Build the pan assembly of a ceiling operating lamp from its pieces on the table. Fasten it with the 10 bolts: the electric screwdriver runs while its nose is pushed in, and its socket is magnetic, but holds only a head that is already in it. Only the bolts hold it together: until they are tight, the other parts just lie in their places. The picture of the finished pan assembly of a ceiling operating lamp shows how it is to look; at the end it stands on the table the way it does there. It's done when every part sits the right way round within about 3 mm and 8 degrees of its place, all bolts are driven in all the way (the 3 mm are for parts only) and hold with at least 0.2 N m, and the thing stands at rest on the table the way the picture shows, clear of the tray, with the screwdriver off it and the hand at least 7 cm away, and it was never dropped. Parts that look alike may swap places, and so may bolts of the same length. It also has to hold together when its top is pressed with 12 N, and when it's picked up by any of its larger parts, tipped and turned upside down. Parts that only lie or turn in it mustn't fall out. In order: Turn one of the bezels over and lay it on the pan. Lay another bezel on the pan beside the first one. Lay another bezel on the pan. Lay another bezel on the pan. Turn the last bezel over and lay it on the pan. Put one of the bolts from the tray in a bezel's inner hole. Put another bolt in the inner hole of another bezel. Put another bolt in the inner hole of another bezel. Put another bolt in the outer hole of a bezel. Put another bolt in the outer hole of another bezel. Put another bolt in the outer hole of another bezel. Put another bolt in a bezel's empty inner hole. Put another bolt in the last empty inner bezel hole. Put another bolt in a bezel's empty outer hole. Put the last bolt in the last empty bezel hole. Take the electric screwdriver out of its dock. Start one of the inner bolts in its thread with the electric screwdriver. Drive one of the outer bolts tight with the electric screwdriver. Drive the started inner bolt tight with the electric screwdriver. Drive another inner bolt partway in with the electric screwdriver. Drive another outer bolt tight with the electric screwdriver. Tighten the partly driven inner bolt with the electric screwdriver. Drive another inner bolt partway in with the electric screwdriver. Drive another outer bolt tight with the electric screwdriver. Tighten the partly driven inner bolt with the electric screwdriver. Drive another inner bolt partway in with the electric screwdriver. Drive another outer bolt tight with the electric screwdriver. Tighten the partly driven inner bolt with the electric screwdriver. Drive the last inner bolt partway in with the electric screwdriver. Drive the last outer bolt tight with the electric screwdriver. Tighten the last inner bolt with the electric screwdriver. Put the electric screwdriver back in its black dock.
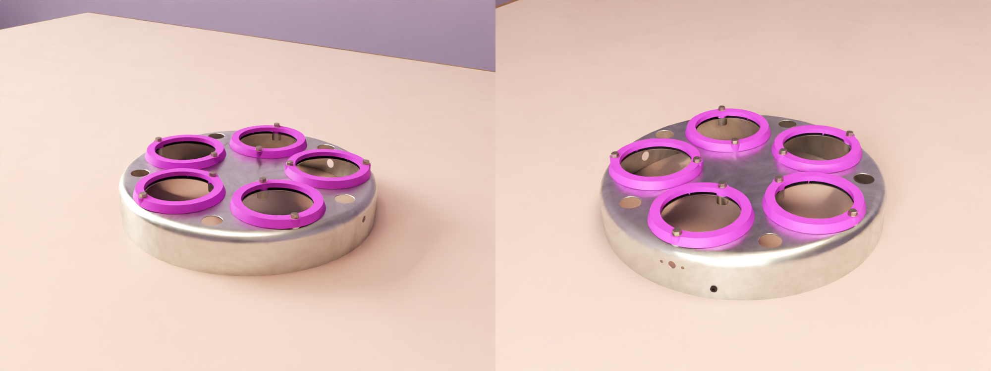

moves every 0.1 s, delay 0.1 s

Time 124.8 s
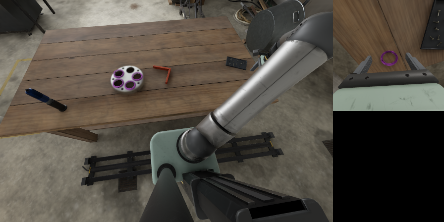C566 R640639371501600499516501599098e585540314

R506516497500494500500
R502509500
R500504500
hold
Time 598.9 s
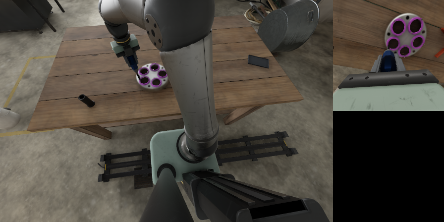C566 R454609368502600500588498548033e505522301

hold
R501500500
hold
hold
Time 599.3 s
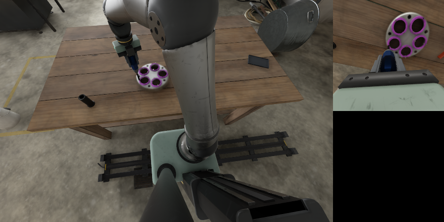C566 R455610368500600498588501548033e506521301

hold
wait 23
R500499499
R500500497
R501502495
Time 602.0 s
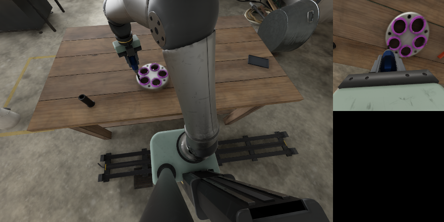C566 R455610368500600498588501548033e506521301

R502504495
R501504496
R500503498
R499503499
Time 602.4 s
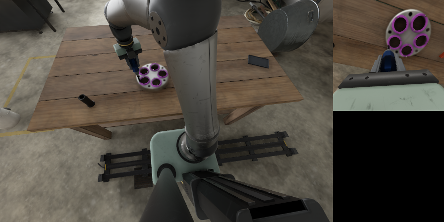C566 R455612366500600498588501548033e506521300

R500504499
R501503498
R501504498
R501504499
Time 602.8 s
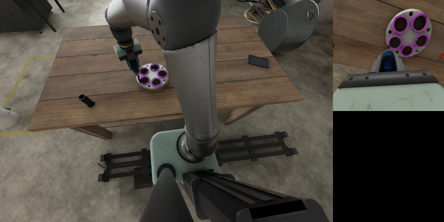C566 R455613366500600499588500548033e506521300

R500504499
hold
hold
hold
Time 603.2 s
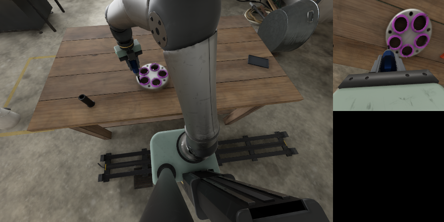C566 R455613366500600499588500548033e506521300

R499503499
hold
hold
R500503499
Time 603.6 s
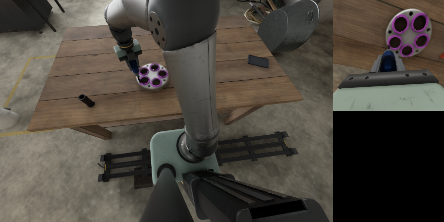C566 R455613366501600499588500548033e506521301

hold
R500501500
R499500500
R499501501
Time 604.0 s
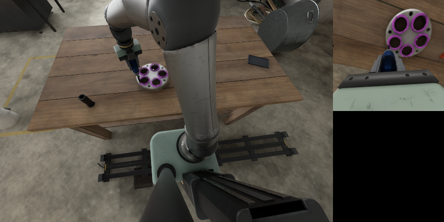C566 R455613366500600499588500548033e506521301

hold
hold
hold
hold
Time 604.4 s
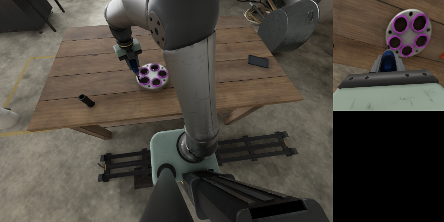C566 R455613366501600499588500548033e506521301

hold
hold
hold
hold
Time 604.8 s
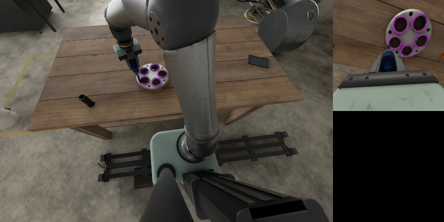C566 R455613366501600499588500548033e506521301

R499501500
R499501499
hold
hold
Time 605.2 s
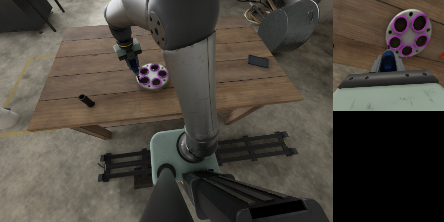C566 R455613366501600499588500548033e506521301

R499503499
hold
R499503498
hold
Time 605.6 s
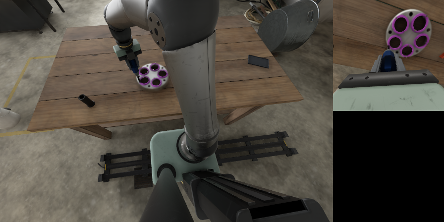C566 R454613366501600499588500548033e506521301

R500503499
hold
R499504499
hold
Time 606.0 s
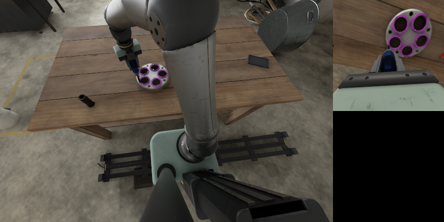C566 R455613366501600499588500548033e506521301

hold
hold
hold
R499502500
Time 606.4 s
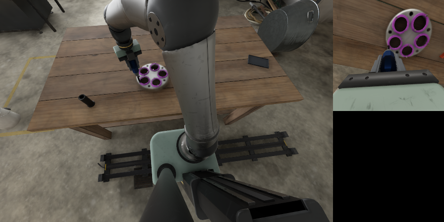C566 R454613366501600499588500548033e506521301

R500500500
R500500501
R501501501
hold
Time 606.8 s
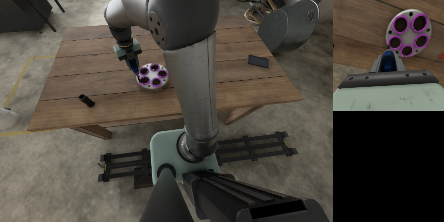C566 R455613366500600499588500548033e506521301

hold
hold
hold
hold
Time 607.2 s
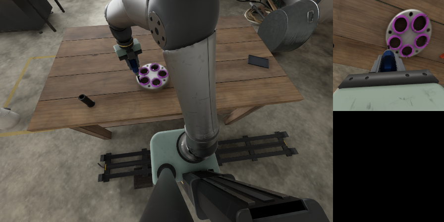C566 R455613366500600499588500548033e506521301

hold
hold
hold
R499501500
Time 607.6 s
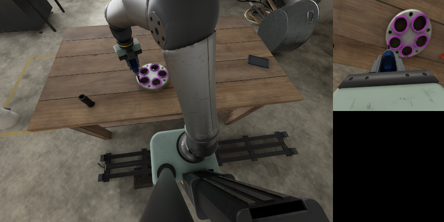C566 R455613366500600499588500548033e506521301

R499500499
hold
R499501499
R499502499
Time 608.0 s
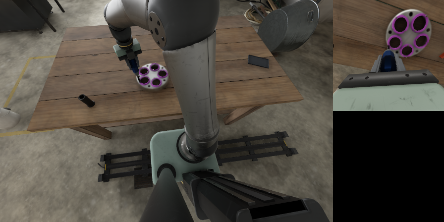C566 R455613366501600499588500548033e506521301

R499503499
hold
R499503499
hold
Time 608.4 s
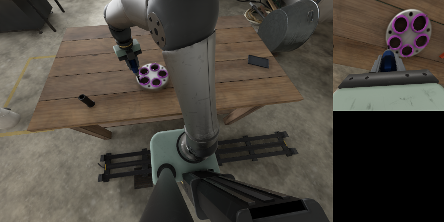C566 R454613366501600499588500548033e506521301

R499503499
R499503500
hold
hold
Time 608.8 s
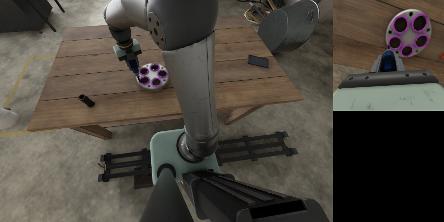C566 R454613366501600499588500548033e506521301

hold
hold
R499501499
R499499499
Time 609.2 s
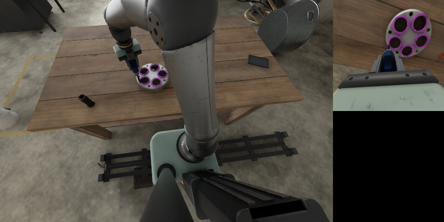C566 R454613366501600499588500548033e506521301

R500500500
R501501500
hold
hold
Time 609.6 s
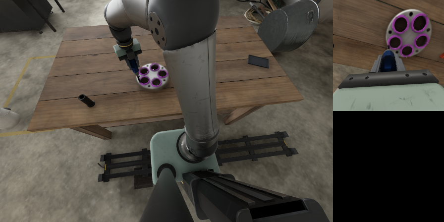C566 R455613366500600499588500548033e506521301

hold
hold
hold
hold
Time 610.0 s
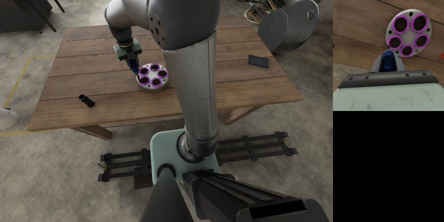C566 R455613366500600499588500548033e506521301

hold
R500500500
R500498501
R500494502
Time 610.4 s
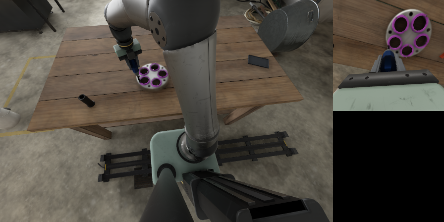C566 R455612366500600498588500548033e506521301

R500490503
R500490504
R500495504
hold
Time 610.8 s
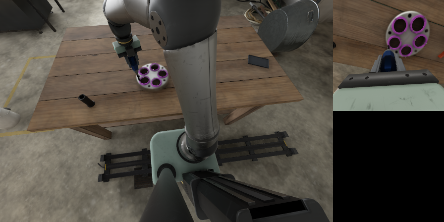C566 R455610368500600498588501548033e506521301

hold
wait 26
R500500499
R500501498
R501502496
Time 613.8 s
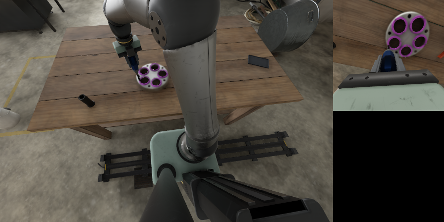C566 R455610368500600498588501548033e506521301

R503503495
R502504496
R500503498
R500503499e496501498
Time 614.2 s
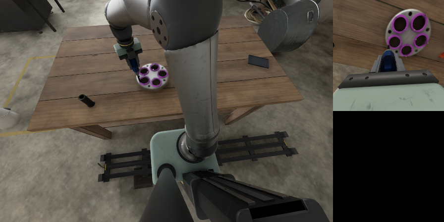C566 R455612366500600498588501548033e507521300

R500503500
R500503500
R500504500
R499504500
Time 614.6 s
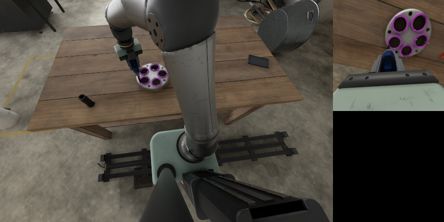C566 R455613366500600499588500548033e505521300

hold
hold
R500503500
hold
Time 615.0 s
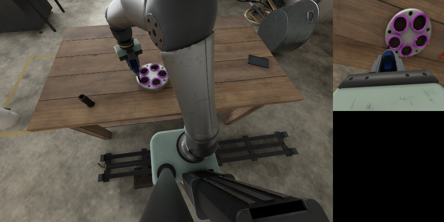C566 R455613366501600498588500548033e505521300

R499503500
hold
hold
hold
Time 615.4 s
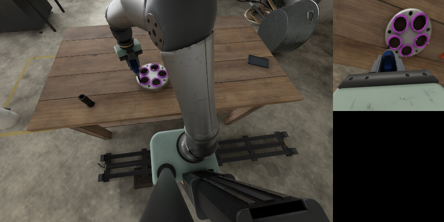C566 R455613366501600498588500548033e505521300

hold
R499502500
R499500501
hold
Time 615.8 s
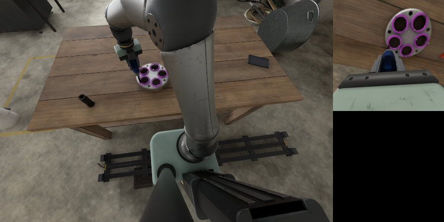C566 R455613366501600498588500548033e505521300

R498501501
hold
hold
hold
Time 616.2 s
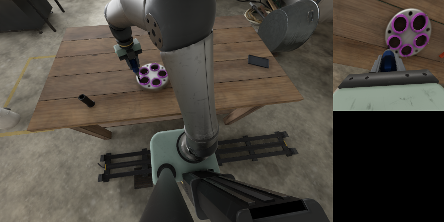C566 R455613367501600498588500548033e505522301

hold
hold
hold
hold
